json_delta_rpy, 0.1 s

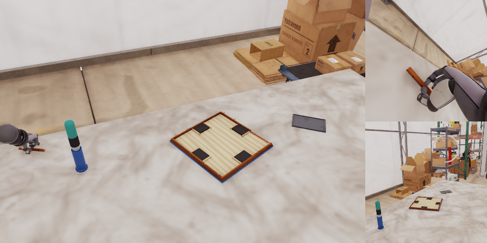R 270 -363 14, 0 1 -100, 47 88 1, 0, tips 15 31 90, 15 50 91, 5 38 53, -9 36 47. Base. Camera 521 -1491 914, 27 74 -61, 94 -35 0

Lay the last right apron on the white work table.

{}
